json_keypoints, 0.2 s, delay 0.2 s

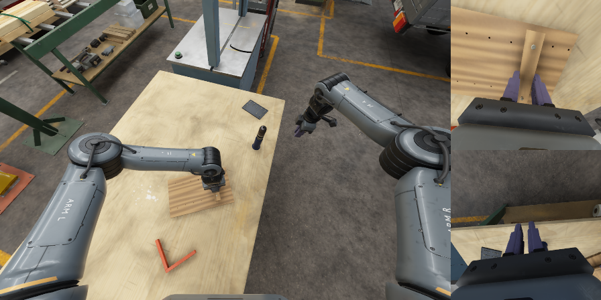R 625 -361 143, 1 0 -100, -98 22 -1, 14. L 384 52 39, 0 1 -100, 23 -97 -1, 28. Base. Head 0 64. Camera 222 0 779, 44 0 -90, 0 -100 0
{"right": {"points": [624.6, -360.2, 263.2, 642.0, -364.4, 143.3, 608.7, -356.8, 143.0]}, "left": {"points": [383.5, 50.7, 158.7, 389.2, 28.8, 38.5, 378.3, 75.1, 38.9]}, "base": [0.0, 0.0, 0.000], "head": [0.002, 1.118]}

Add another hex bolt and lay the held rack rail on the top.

{"right": {"points": [624.6, -360.3, 263.2, 642.0, -364.6, 143.4, 608.8, -357.0, 143.1]}, "left": {"points": [381.1, 51.0, 158.7, 383.7, 42.5, 38.6, 379.1, 61.9, 38.8]}, "base": [0.0, 0.1, 0.000], "head": [0.004, 1.118]}
